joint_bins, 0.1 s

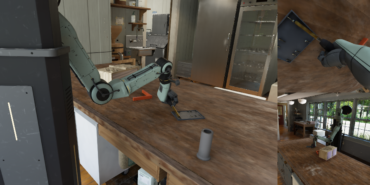R joints 65 22 91 16 -90 -166, 388 -567 33, 42 -74 -52, 10 61 -79, 0, tips 44 76 123, 27 49 78, 7 48 78, -13 45 71. Torso joints 569. Base. Camera -622 -312 425, 95 -3 -32, -3 -100 2

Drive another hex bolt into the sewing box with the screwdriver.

129 129 126 130 125 127 0 128 128 128 128 128 128 128 128 128 128 128 128 128 128 128 128
